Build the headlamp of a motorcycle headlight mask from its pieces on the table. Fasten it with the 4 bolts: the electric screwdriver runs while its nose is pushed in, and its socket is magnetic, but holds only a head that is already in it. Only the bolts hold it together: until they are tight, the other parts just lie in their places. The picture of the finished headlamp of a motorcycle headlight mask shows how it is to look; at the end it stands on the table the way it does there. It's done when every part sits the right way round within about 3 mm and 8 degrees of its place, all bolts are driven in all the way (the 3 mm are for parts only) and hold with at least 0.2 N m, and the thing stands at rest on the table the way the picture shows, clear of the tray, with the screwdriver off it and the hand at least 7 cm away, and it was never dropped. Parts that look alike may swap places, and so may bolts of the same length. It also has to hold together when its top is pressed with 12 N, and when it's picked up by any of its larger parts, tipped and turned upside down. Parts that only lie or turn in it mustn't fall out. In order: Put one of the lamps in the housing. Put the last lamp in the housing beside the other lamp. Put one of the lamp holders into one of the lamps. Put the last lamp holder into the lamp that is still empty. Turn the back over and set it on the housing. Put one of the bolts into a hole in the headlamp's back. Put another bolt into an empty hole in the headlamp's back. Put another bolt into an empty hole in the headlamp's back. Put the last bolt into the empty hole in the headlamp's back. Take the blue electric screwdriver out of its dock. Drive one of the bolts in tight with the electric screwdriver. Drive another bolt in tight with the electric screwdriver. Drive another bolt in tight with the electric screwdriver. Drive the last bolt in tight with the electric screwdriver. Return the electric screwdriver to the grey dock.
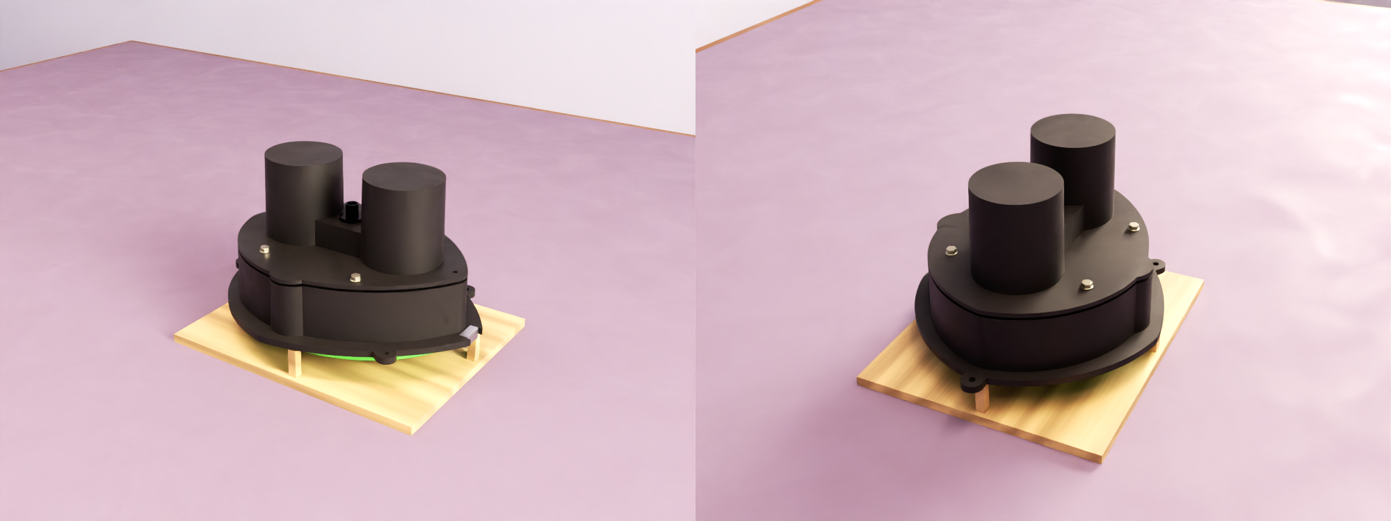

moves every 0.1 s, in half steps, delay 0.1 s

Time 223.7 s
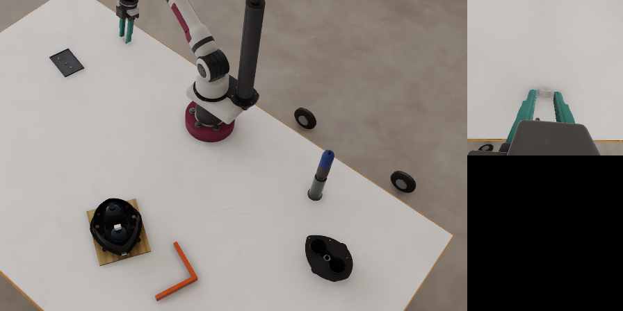C556 R429908654486598486427500569027

R499512498
hold
hold
hold
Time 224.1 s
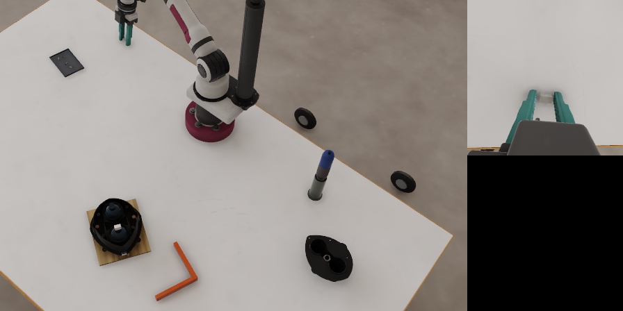C556 R428911653488599488429499570027

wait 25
R500500500500500500473
hold
hold
hold
hold
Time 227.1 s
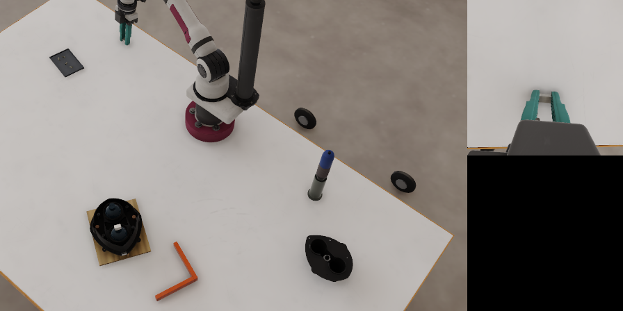C556 R428911653488599488429499570018

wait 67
R500490500
R501472496500498500500
R498448488500496500500
R493424475500490500500
